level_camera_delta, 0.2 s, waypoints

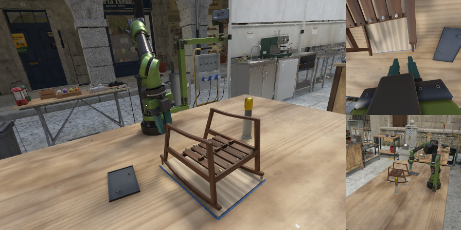R -51 262 581, 12 99 3, -79 11 -60, 25. Camera 416, -3 35 94, 100 9 0

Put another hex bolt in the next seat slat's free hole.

R452512492525508516500
